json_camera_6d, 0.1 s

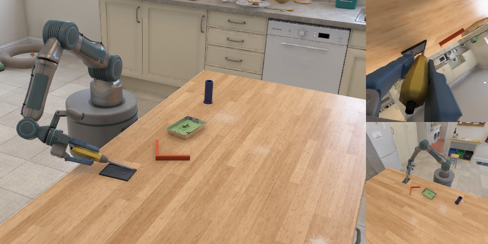R -318 109 1679, 93 34 13, 29 -91 29, 30. Base. Camera 914, 3 -90 -44
{"arm": {"position": [-0.318, 0.109, 1.679], "rotation": [-0.217, 0.229, 0.949, 0.289, -0.913, 0.287], "gripper": 0.030}, "base": [0.000, 0.000, 0.000]}

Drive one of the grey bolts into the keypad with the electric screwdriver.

{"arm": {"position": [-0.315, 0.110, 1.679], "rotation": [-0.221, 0.228, 0.948, 0.288, -0.914, 0.287], "gripper": 0.021}, "base": [0.000, 0.000, 0.000]}
